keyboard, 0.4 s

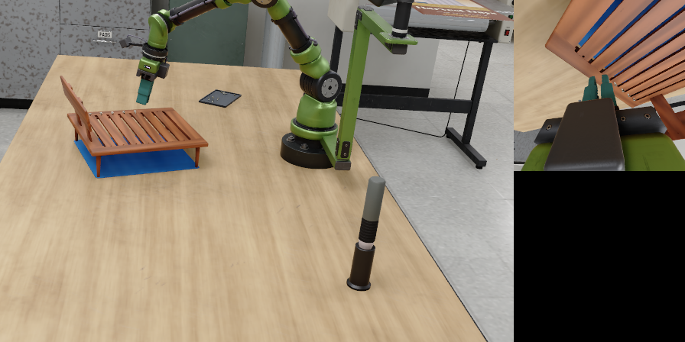R -254 631 1872, -20 98 3, -13 0 -99, 11. Camera 748, 4 40 92, 100 -10 0

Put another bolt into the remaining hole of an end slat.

> d30 r14 w58 k2 e13 l7 z4
